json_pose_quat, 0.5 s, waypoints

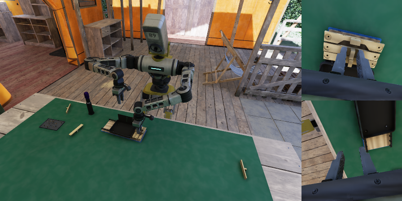R 329 -200 190, 0 0 -100, 100 -7 0, 32. L 434 -27 40, 0 0 -100, 100 -6 0, 22. Base. Camera 1148 238 852, -78 -21 -59, -27 96 2
{"right": {"position": [0.329, -0.200, 0.190], "rotation": [0.002, -0.733, -0.680, 0.000], "gripper": 0.032}, "left": {"position": [0.434, -0.027, 0.040], "rotation": [0.001, 0.729, 0.684, -0.002], "gripper": 0.022}, "base": [0.000, 0.000, 0.000]}

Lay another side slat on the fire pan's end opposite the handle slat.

{"left": {"position": [0.434, 0.004, 0.078], "rotation": [0.013, 0.771, 0.637, 0.015]}}
